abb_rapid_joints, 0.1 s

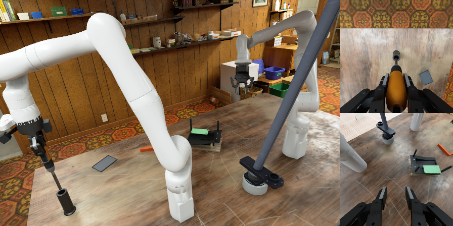R joints -46 44 -63 90 5 89 117, 388 -283 261, -44 44 -78, 71 71 0, 40. L joints -42 23 27 81 -10 78 159, 300 732 299, 0 0 -100, 100 0 0, 30. Camera -446 567 708, 82 -37 -44, -45 -89 -9
T_ROB_R: MoveAbsJ [-46.4,43.7,-63.5,89.8,5.1,88.7,117.5], vmax, fine, tool0;
T_ROB_R: g_MoveTo 40.0;
T_ROB_L: MoveAbsJ [-41.9,23.2,26.5,80.7,-10.4,78.4,158.6], vmax, fine, tool0;
T_ROB_L: g_MoveTo 30.1;

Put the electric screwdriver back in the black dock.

T_ROB_L: MoveAbsJ [-41.9,23.3,26.5,81.0,-10.5,77.9,158.7], vmax, fine, tool0;
T_ROB_L: g_MoveTo 0.2;
